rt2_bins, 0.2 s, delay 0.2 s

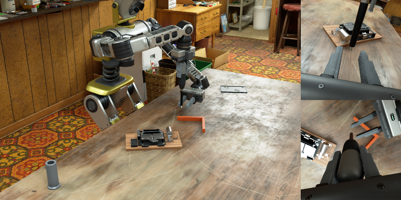R 452 -141 253, -5 0 -100, 23 97 -1, 32. L 451 -121 90, 1 -97 -23, -100 -1 0, 30. Base. Camera 1278 -1694 853, -50 78 -38, 84 53 -2

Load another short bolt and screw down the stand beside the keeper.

0 128 128 128 128 128 128 255 128 130 129 128 128 128 185 128 128 128
